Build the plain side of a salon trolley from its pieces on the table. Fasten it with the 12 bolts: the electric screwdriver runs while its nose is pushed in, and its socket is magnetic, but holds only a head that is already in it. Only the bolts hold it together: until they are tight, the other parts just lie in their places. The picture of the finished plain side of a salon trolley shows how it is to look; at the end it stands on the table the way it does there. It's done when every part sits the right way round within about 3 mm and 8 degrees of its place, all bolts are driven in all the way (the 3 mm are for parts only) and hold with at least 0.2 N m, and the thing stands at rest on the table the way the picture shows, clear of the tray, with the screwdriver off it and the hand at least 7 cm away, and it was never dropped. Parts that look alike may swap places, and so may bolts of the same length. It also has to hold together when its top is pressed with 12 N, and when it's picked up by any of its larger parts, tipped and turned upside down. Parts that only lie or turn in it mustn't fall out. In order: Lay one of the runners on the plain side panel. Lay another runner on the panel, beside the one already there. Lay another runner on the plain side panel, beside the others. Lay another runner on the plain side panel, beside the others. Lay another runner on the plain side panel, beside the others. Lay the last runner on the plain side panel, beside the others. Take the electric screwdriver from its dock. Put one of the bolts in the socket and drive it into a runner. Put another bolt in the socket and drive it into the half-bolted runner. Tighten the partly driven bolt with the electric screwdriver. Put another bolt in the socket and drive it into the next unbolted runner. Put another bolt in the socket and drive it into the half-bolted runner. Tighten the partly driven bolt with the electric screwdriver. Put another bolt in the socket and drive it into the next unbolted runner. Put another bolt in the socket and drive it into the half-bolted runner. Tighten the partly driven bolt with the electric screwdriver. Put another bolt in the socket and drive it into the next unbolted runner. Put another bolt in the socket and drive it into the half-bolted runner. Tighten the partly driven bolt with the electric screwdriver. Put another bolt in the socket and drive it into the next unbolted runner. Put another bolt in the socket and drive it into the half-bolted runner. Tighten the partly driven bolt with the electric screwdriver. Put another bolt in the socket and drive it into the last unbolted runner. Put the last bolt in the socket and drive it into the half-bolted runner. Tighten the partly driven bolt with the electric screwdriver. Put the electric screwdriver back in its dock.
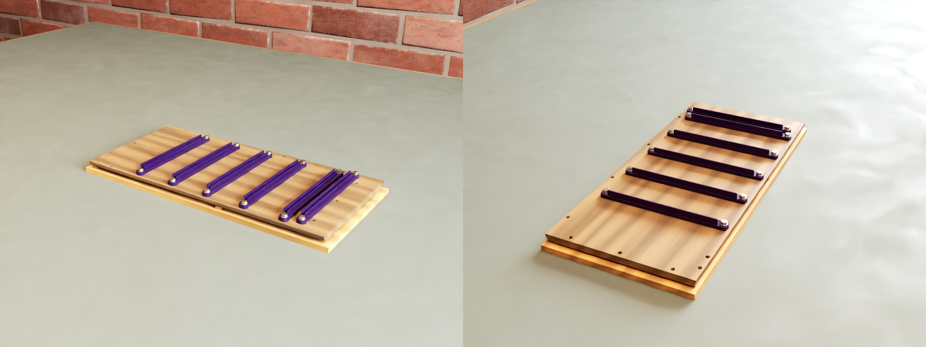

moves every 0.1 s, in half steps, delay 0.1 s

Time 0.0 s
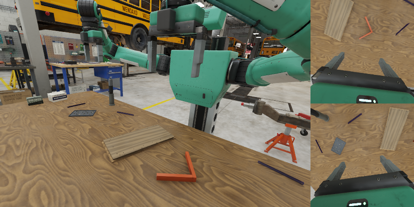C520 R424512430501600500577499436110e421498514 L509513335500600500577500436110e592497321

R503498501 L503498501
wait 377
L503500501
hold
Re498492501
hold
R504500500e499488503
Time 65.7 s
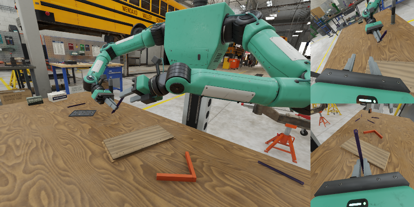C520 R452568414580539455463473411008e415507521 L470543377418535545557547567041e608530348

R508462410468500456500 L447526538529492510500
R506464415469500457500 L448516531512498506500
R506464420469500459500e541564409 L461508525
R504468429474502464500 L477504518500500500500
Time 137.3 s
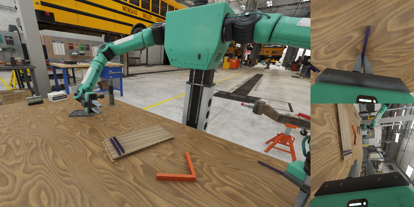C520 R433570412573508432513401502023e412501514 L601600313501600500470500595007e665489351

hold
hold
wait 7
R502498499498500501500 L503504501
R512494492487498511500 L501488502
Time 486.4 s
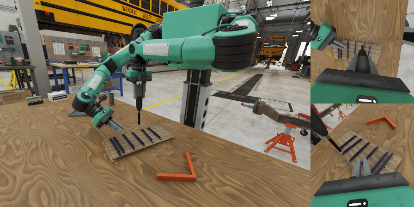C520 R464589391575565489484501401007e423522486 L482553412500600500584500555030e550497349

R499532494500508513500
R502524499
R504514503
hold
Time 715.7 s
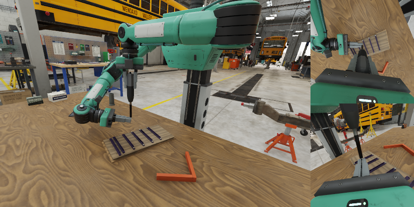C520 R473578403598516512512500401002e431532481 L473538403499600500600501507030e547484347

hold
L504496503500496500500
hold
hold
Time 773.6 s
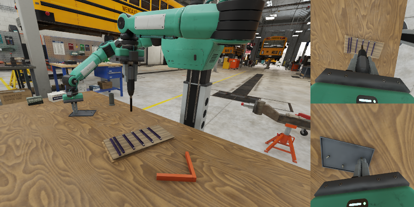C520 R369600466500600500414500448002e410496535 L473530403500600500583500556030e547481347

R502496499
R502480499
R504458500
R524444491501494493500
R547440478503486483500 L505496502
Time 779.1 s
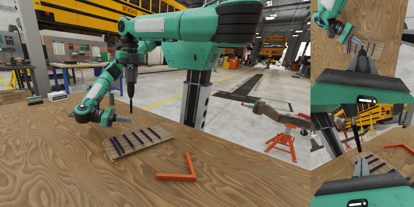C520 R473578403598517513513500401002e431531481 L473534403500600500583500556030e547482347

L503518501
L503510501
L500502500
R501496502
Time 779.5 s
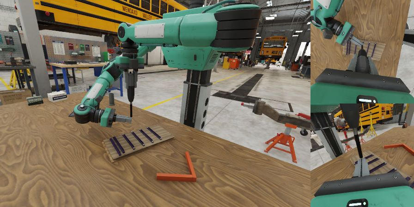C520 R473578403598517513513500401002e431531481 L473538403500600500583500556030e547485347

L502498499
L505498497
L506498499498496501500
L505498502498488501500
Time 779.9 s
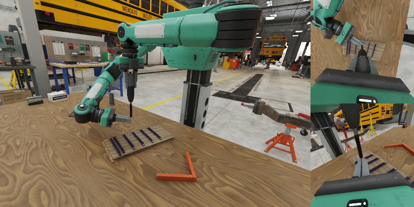C520 R473577403598517513513500401002e431531481 L473538403500600501583500556030e548485347

L504500503498478501500
L502498504499470498500
L499498503499464498500
L498500501500460500500
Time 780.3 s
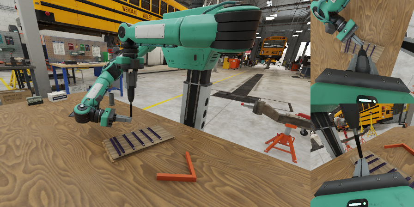C520 R473577403598517513513500401002e431531481 L473538403500600500571500570030e547485347

L501500497501460502500
L503498496499460503500
L504498498498464501500
L504500500498472501500
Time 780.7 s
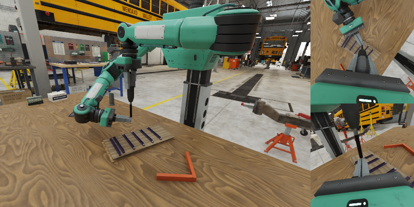C520 R473577403598517513513500401002e431531481 L472538403500600501546500589030e548487347

L503498501498498501500
L503496501498534501500
L503496501498556501500
L503496501498566501500
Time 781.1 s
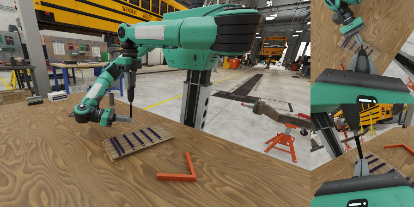C520 R473577403598517513513500401002e431531481 L473538403500600500559500580030e548486347

L503496501500568500500
L503494501500568500500
L503496501498568501500
R503500501500500500500 L504496503498566501500
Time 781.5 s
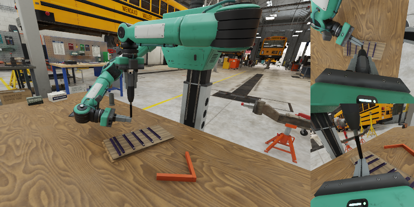C520 R473577403598517513513500401001e431531481 L473538403500600500589500546030e547485347

L504496503498564501500
L503496501500562500500
L503496501500540500500
R503498501 L503496501500506500500
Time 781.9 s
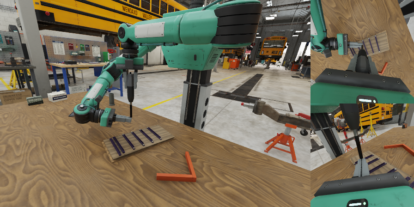C520 R473577403598517513513500401001e431531481 L473538403500600500600500499030e547483347

L503496501500484500500
L502496499500472500500
L503498501500478500500
L503498501500490500500
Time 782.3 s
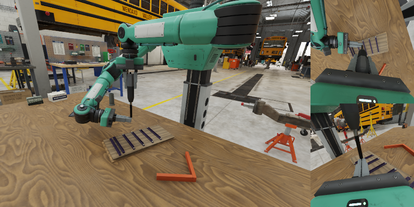C520 R473577403598517513513500401001e431531481 L473538403500600500599500513030e547483347

hold
hold
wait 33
R503498501500500500514
hold
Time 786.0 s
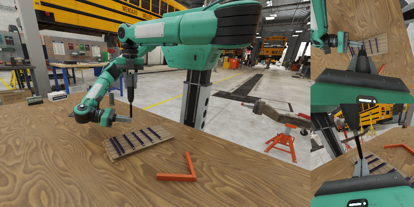C520 R473577403598517513513500401005e431531481 L473539403500600500599500515030e547483347

hold
hold
hold
R489496501
R470494497
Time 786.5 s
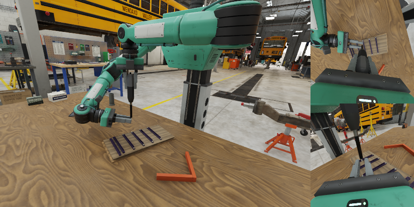C520 R473577403598517513513500401016e431531481 L473539403500600500599500515030e547483347

R462500485502506513500 L501500488500496500500
R467516473501514530500 L499508470500490500500
R480528467501520544500e471468509 L499518447500482500500
R493534466502526550496 L498526426498474501500
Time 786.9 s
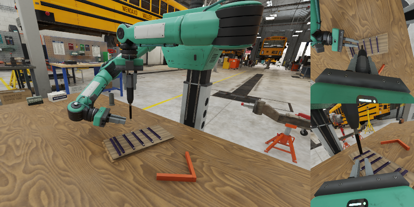C520 R465580399595531506506502400016e427526481 L472540399500600500598500520030e550484346

R499536465502528550500 L496530413498470501500
R498536468501528548497 L495530411499470503500
R498536472499524540500 L495532416499472503500
R499536480498518528500 L495532420500472500500
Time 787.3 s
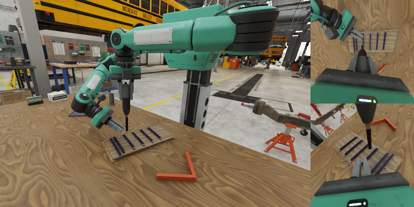C520 R464587392579560491487503401008e422522484 L471547382500600500592500539030e555487343

R502532490499510516500 L497524437500476500500
R501524497 L500514458498484501500
R503516501 L503504479498492501500
R504506503
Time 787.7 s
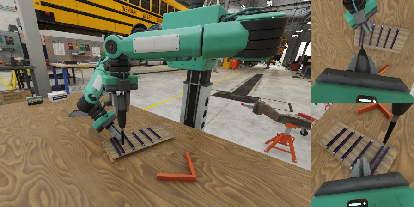C520 R464595389569570485478500402008e422522484 L470553368500600500584501554030e559489342

hold
hold
hold
hold
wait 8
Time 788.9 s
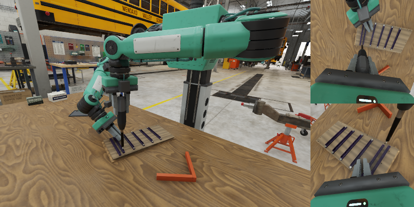C520 R464595389569570485478500402007e423522484 L470553367499600499583501555030e559489342

hold
hold
hold
hold
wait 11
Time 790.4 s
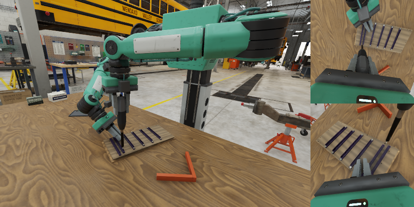C520 R464595389569570485478500402007e423522484 L470553367499600499583501555030e559489342

hold
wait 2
L503500501
L504504503
L504504505
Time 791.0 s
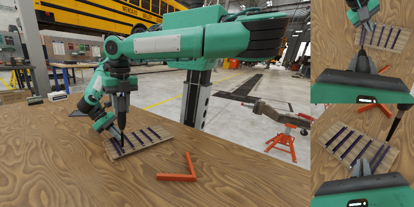C520 R464595389569570485478500402007e423522484 L470554367499600499583501555030e560490342

L504504505
L504504505
L504504505
L504504503
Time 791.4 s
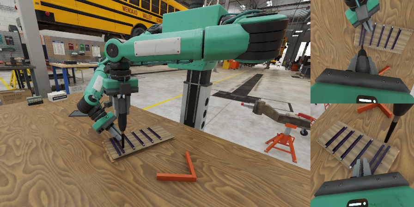C520 R464595389569570485478500402007e423522484 L470556367499600499584501555030e560491342

L503504501
L503504501
L503502501
L503502501
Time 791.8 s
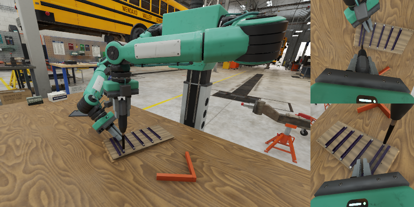C520 R464595389569570485478500402007e423522484 L471557368500600499584501555030e560492342

L503502501
hold
R503498501 L503496501
hold
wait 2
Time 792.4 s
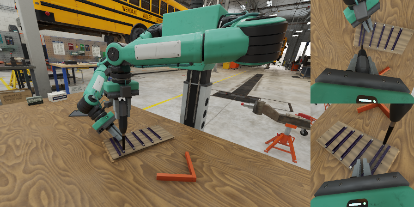C520 R464595389569570485478500402007e423522484 L471558368500600499583501555030e560492342

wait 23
L501498502
hold
L499498503
hold
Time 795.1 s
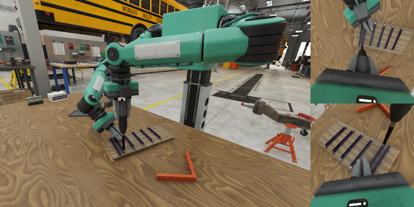C520 R464595389569570485478500402008e423522484 L471558368500600499583501555030e560492342

L499498503
hold
L500496500
L498496501
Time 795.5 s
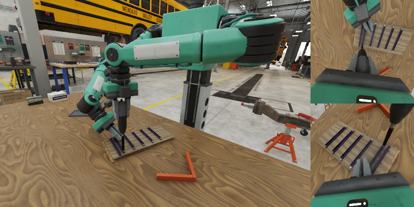C520 R464595389569570485478500402008e423522484 L470558368500600499583501555030e559492342

L501496502
L504496503
L507496501
L504500500
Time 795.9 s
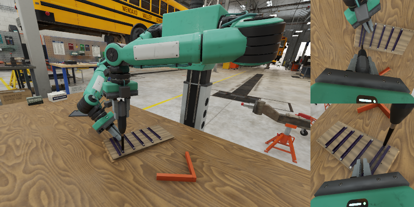C520 R464595389569570485478500402008e423522484 L470558368499600499584501555030e559492342

L504502500
L503500501
R501498502 L502500499
hold
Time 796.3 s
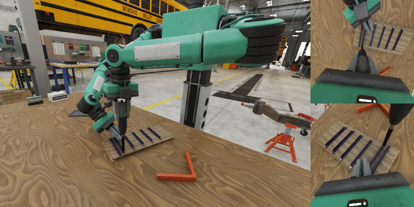C520 R464595389569570485478500402008e423522484 L470559368499600499583501555030e560492342

L503500501
hold
L504500503
hold
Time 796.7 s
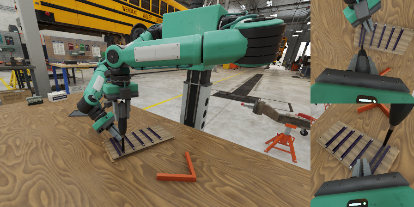C520 R464595389569570485478500402008e423522484 L470559367499600499583501555030e560493342

hold
L501502502
hold
hold
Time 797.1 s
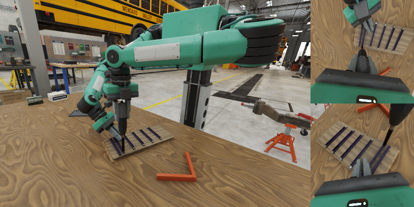C520 R464595389569570485478500402008e423522484 L470560367500600499583501555030e559493342

L503496501
hold
hold
hold
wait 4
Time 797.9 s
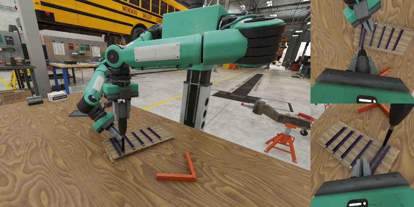C520 R464595389569570485478500402008e423522484 L470559367499600499583501555030e560493342

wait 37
L503498501
R503502501 L503502501
R503506501 L503506501
L501512502
L501512502
L501510502
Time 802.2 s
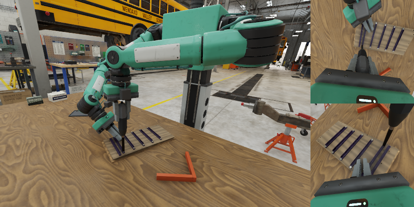C520 R464595389570570485478500402007e423522484 L470560368500600499583501555030e559493343

hold
L503508501
hold
hold
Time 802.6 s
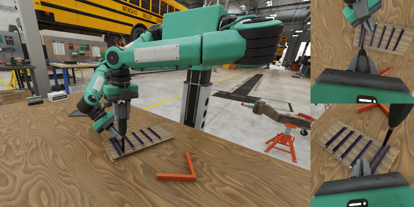C520 R464595389570570485478500402007e423522484 L470561368500600499583501555030e559493343

hold
L503508501
hold
hold
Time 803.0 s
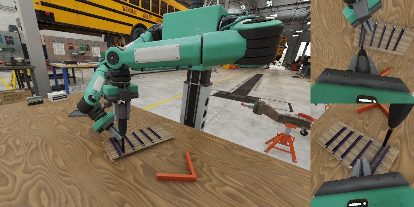C520 R464595389570570485478500402008e423523484 L470561367500600499583501555030e559493343

L501508502
hold
hold
hold
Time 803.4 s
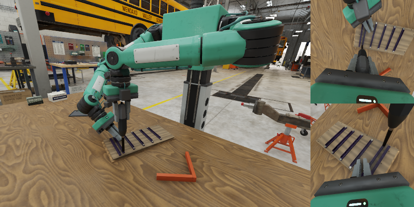C520 R464595389570570484478500402008e423523484 L470561368500600499583501555030e559493343

L503508501
hold
hold
hold
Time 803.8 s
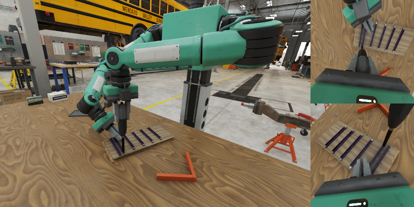C520 R464595389570570484478500402008e423523484 L470561368500600499583501555030e559493343

L503508501
hold
hold
L503510501
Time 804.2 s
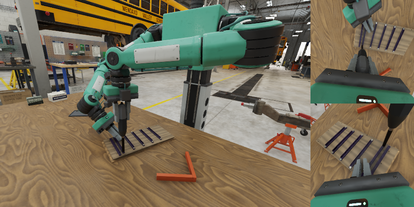C520 R464595389570570484478500402008e423523484 L470561367500600499583501555030e559493343

hold
hold
L504506503
L504500503
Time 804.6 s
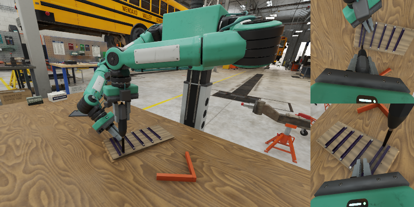C520 R464595389570570484478500402008e423523484 L470561368500600499583501555030e559493343

L504494503
hold
hold
hold
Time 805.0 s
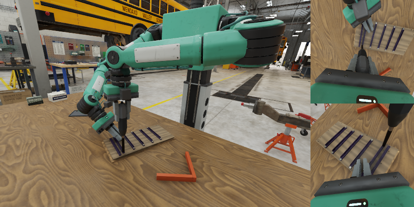C520 R464595389570570485478500402008e423523484 L470560368499600499583501555030e559493343

hold
hold
hold
L503498501
L503488501
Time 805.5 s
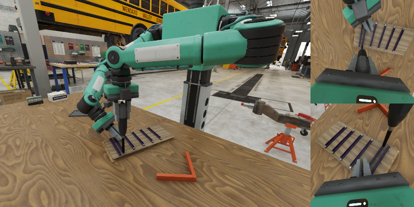C520 R464595389570570484478500402008e423522484 L470560368499600499584502555030e560493342

L503472501
L503454501
L502446499
L502454499
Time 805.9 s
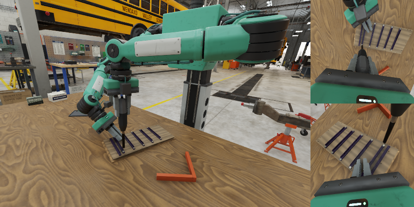C520 R464595389570570484478500402008e423522484 L471552368499600499583501555030e560489341

R504504503 L500468500
R501488502 L500480500
R498470505
R487450519508508503500 L503496501
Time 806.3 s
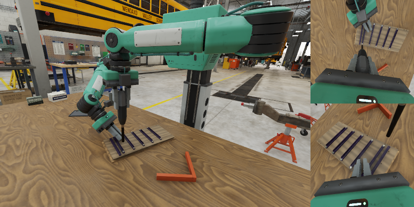C520 R464593389570570485478500402008e422521485 L470548367500600499583501555030e560487341

R472446540519518507500
R455464559527526509500
R444490573532534511500
R440500578533538513500
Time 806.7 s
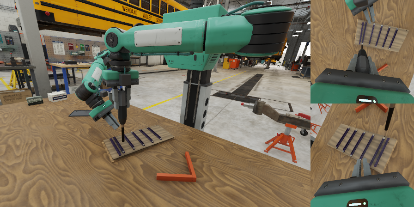C520 R456585399563576486463513408008e416514493 L470548367499600499583501555030e560487341

R441500577533538513500
R443500576531538514500
R443500576529540515500
R443498576529542515500e485460552
